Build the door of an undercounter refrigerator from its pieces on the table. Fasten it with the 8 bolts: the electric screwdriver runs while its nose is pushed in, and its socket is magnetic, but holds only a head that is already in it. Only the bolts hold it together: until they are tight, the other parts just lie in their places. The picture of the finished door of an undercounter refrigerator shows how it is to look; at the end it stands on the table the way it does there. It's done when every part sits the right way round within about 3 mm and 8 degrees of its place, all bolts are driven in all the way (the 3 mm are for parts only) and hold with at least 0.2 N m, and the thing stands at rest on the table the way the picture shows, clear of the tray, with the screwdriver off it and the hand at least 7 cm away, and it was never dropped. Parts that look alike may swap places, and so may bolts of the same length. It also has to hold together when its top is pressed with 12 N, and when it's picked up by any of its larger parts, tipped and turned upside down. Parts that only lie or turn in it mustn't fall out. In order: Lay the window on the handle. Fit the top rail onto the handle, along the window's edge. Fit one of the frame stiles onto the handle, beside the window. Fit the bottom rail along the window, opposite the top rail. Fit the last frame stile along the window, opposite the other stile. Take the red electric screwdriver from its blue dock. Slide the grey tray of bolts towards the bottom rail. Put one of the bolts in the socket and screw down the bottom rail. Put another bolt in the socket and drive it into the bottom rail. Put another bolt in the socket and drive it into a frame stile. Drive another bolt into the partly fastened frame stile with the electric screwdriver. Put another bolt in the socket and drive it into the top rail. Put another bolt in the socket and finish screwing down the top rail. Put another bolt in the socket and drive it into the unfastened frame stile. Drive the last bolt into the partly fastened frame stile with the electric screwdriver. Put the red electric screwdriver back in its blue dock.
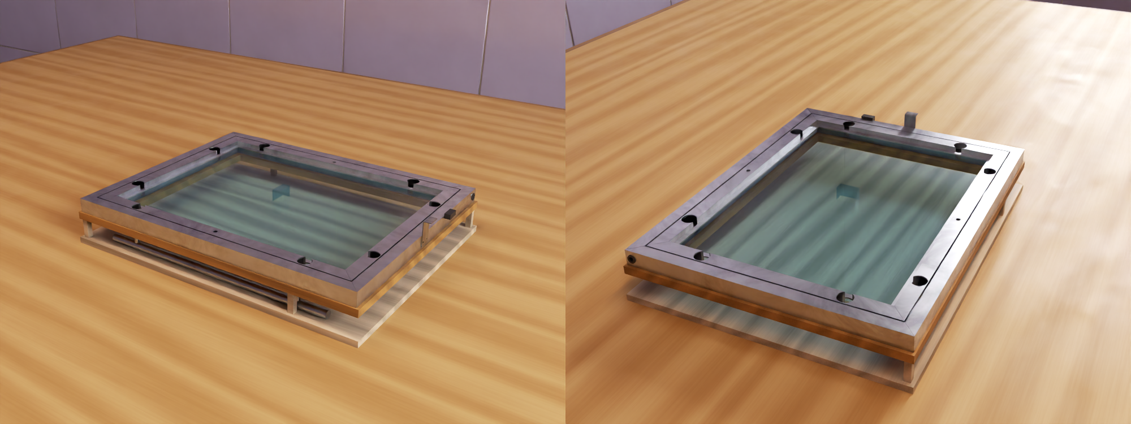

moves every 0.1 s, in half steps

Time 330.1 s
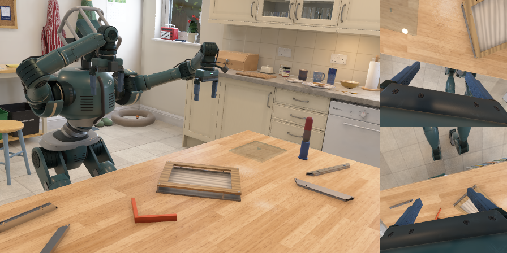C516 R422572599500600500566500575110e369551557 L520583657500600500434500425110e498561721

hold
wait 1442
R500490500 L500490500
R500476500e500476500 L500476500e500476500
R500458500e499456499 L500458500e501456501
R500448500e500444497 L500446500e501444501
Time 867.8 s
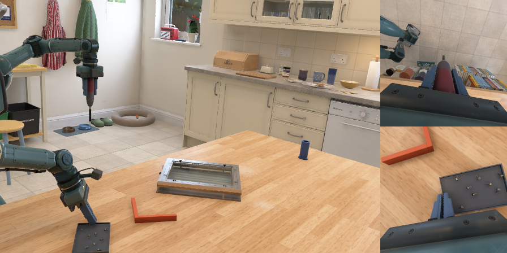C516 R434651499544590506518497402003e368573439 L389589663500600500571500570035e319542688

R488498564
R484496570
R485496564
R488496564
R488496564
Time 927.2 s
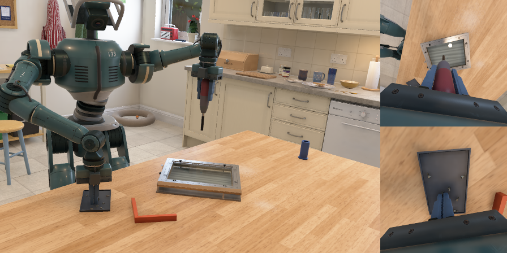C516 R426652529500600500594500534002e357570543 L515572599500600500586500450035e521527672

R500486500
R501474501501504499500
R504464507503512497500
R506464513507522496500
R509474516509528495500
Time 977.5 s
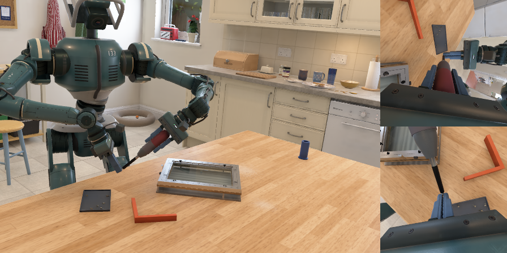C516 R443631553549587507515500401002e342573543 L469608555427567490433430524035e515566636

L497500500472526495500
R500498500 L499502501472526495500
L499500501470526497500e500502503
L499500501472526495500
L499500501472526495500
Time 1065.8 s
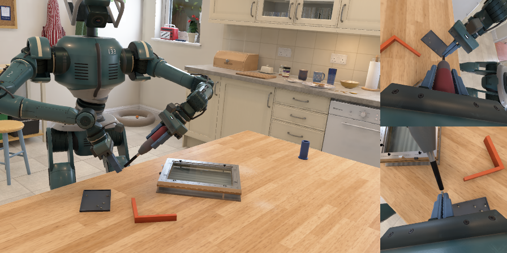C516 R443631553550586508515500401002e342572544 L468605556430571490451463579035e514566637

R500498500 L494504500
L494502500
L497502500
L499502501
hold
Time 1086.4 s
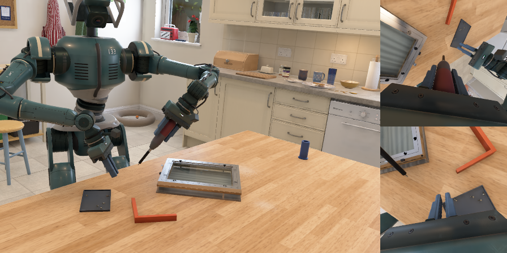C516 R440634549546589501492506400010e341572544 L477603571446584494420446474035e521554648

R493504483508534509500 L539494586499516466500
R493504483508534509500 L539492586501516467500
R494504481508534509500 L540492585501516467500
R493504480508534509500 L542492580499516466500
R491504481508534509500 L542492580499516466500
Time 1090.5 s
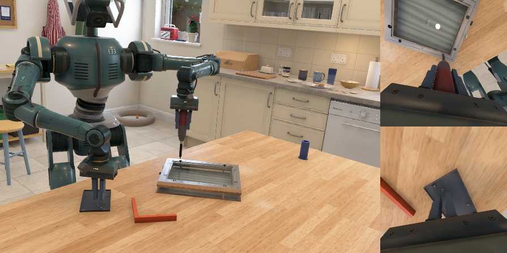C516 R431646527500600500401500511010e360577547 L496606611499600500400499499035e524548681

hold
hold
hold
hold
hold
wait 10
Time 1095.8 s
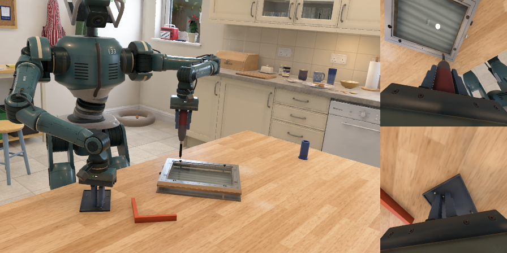C516 R431652525501600500401501511007e361579548 L496606611499600500400499499035e524548681

R500500500
hold
hold
hold
hold
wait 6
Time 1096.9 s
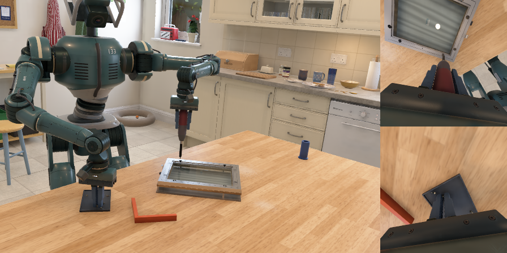C516 R431652525501600500401501511006e361579548 L496606611499600500400499499035e524548681

R497498500
R493496501
R491496502
R491500502
R493502501500500500514
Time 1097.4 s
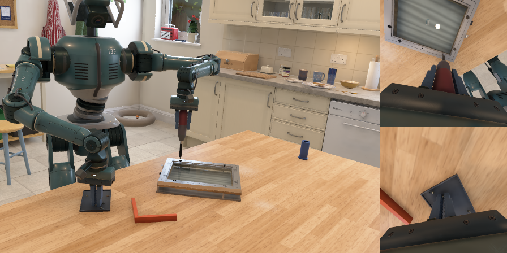C516 R429651525501600500401501511006e359579547 L496606611499600500400499499035e524548681

R496502501500500500504
R499496501
R499490501
R500486506
R499488511
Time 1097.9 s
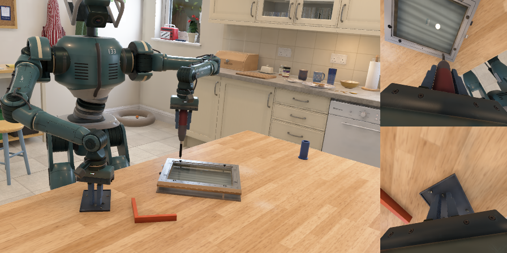C516 R429650526501600500401501511010e358578547 L496606611499600500400499499035e524548681

R501492513
hold
hold
hold
hold
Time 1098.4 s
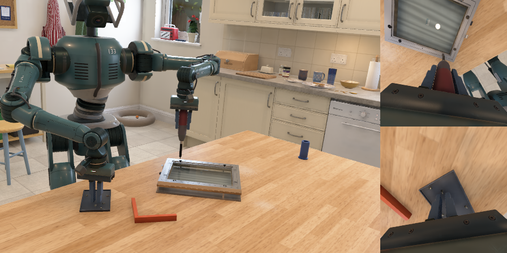C516 R429649527501600500401501511010e357578547 L496606611499600500400499499035e524548681

hold
hold
hold
hold
hold
R499500501
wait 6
R500500500500500500503
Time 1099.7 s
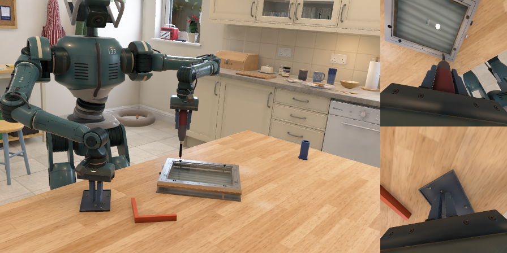C516 R429649528501600500401501511010e357578547 L496606611499600500400499499035e524548681

R503504503
R504508502501500501496
R503510500
R500508500
R500508500
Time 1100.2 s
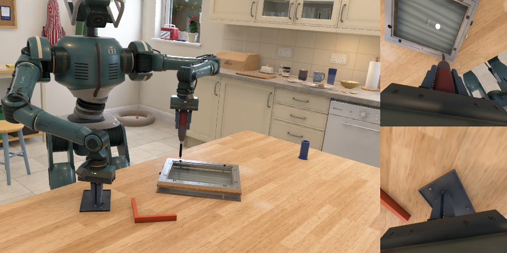C516 R429651528500600500401500511005e359579547 L496606611499600500400499499035e524548681

R500506500
R500506500
R500504500
R500504500
R500504500
R500500500
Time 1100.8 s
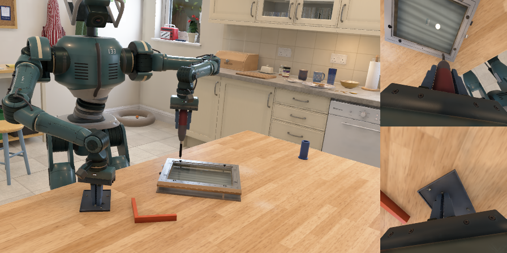C516 R429652528500600500401500511005e359579548 L496606611499600500400499499035e524548681

hold
hold
hold
hold
hold
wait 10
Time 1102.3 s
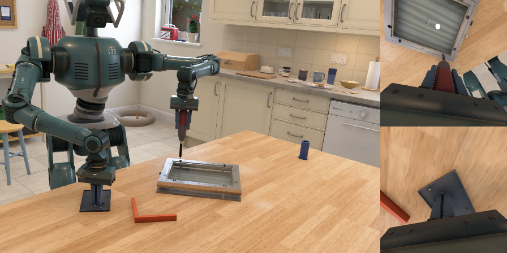C516 R429652528500600500401500511005e359579548 L496606611499600500400499499035e524548681

hold
hold
hold
hold
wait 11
R500500500500500500495 L500502500
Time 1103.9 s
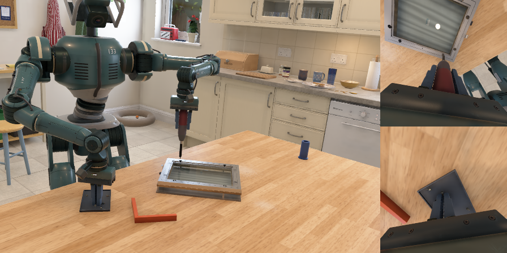C516 R429652528500600500401500511005e359579548 L496606611499600500400499499035e524548681

L503508500
L503512500
L503512500
L501510499
L500508500
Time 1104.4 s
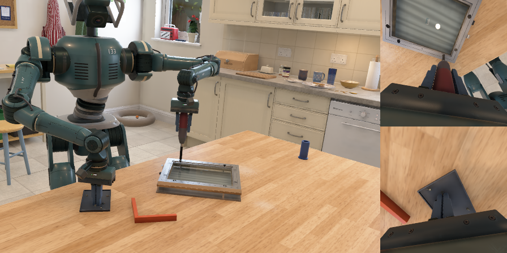C516 R429652528500600500401500511002e359579548 L497609611499600500400499499035e524548681

L500504500
L499502501
L500502500
L500502500
L500502500
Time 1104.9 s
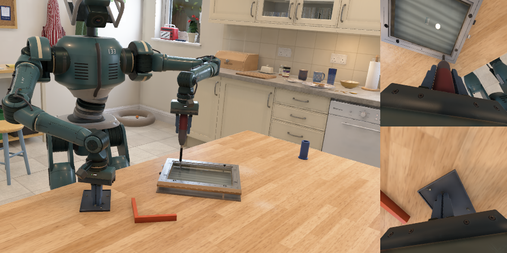C516 R429652528500600500401500511002e359579548 L497611611499600500400499499035e524549681

L500502500
L500502500
L500502500
L500504500
hold
L499506499
hold
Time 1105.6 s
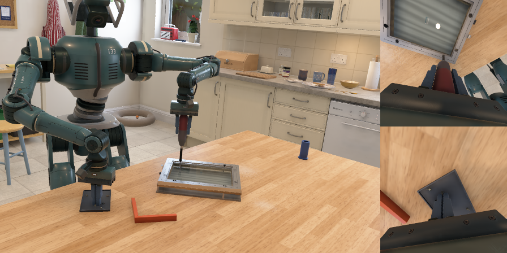C516 R429652528500600500401500511002e359579548 L497611611499600500400499499035e524549681

hold
L500504500
hold
hold
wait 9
R501492501 L500500500
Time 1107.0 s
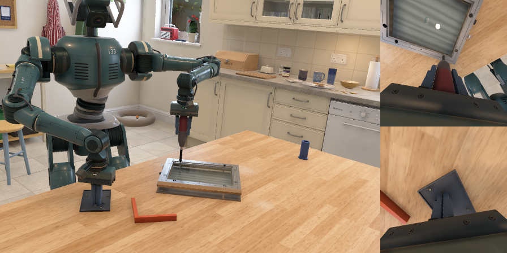C516 R429652528500600500401500511002e359579548 L497612611499600500400499499035e524549681

R501482501
R503470503499494499500 L500502500
R504464507497484497500 L500506500
R505468512495474494500 L501508501
R506480513493468493500 L501510501
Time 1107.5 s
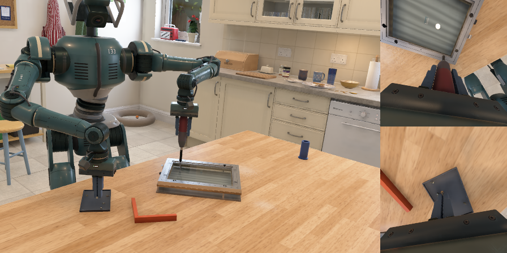C516 R430645529503600498400503500002e357576546 L497613611499600500400499499035e524549681

R508490515492466491500 L501510501
R509492513492466491500 L499510501
R510492515492464491500 L499510501
R510490515492464491500
R512490516492466491500 L501510501
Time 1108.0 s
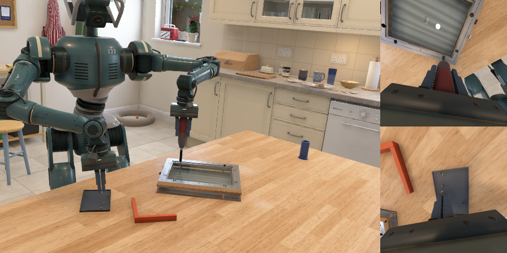C516 R432642533512599493406509468002e352575545 L497614611499600500400499499035e524550681

R512490516492466491500
R510490515492464491500
R510490515492464491500
R512492516492466491500 L499510501
R512492516492466491500
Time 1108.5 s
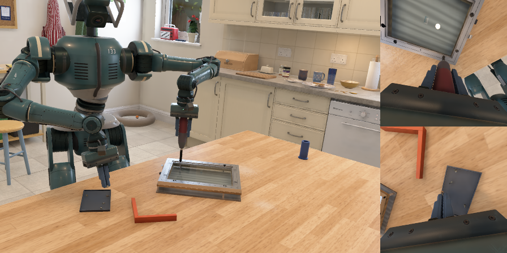C516 R435639538523597491422513439002e349574544 L497614611499600500400499499035e524550681

R509490516491464492500 L500510500
R509490516492464491500 L500512500
R512492516492464491500
R510494518492466491500
R510492518492466491500
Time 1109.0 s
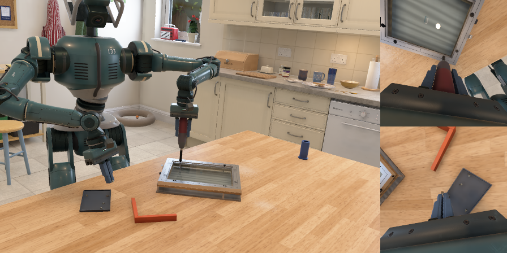C516 R438637542533594492446512416002e345574544 L497614611499600500400499499035e524550680

R510490518492464491500
R512490516493464493500
R512490516492466491500
R510490518492466491500
R509490519492464491500e495488497 L500512500
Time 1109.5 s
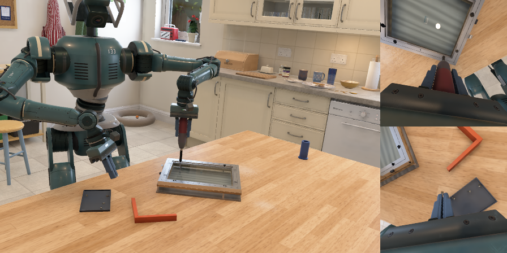C516 R440634547542590497477508403002e343573544 L497614611499600500400499499035e524550680

R509490519492464491500
R510490518492466491500
R510492518493468493500
R509492516493470493500
R506494513495478494500
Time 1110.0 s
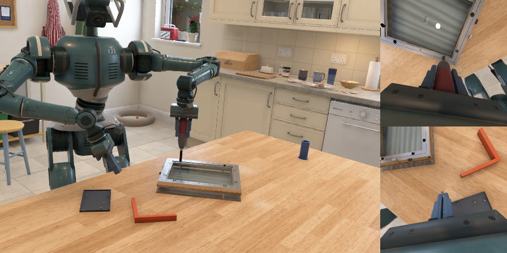C516 R443632552549587505508502400002e342571543 L497614610499600500400499499035e524550680

R504496507497486497500
R503498503499492499500
hold
hold
L501512501
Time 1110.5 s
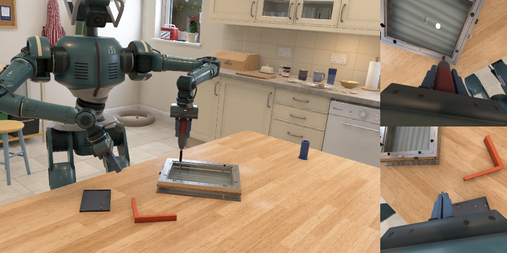C516 R443631553550586507515500401002e342571543 L497614610499600500400499498035e524550680

L501514501
L501512501
hold
hold
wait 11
L501508501
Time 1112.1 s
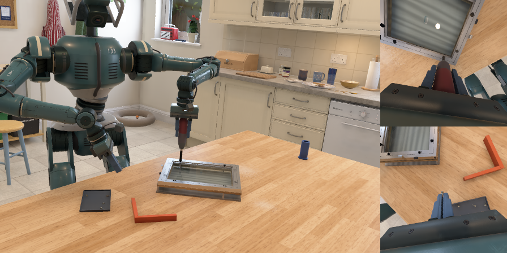C516 R443631553550586507515500401002e342571543 L497614611499600500400499499035e524550680

L501500501
L500484500
L499462499500500500500
L496444490500498503500
L489440472501494510500
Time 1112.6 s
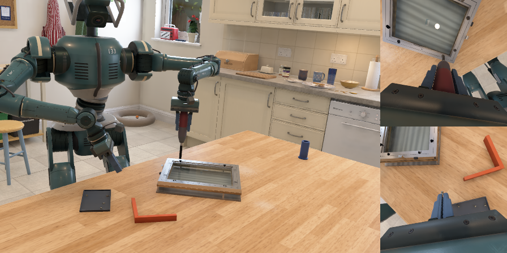C516 R443631553550586507515500401002e342571543 L497606609497600500400497497035e524548680

L480452453500492518500
L473472439501490526500
L469488429501486531500
L469494423501484531500e498502435
L471496422501484531500
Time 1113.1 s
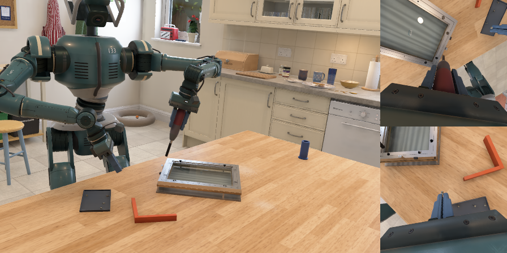C516 R443631553550586507515500401002e342570543 L489601592472596500405472486035e525548666

L472496420501486531500
L472496420499486533500
L471492422499484533500
L471492425501484531500
L471492422501486531500e481516439
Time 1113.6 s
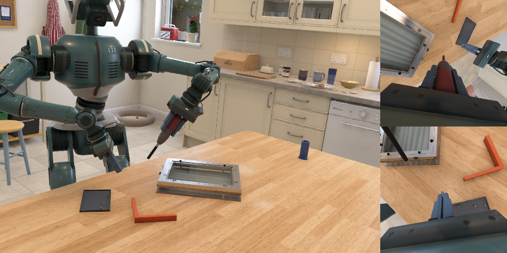C516 R443631553550586507515500401002e342570544 L481600571446584496420447473035e522552650

L472494420501486531500
L473496428500486527500
L472502442499488523500
L470512460500492516500
L470520476499496508500
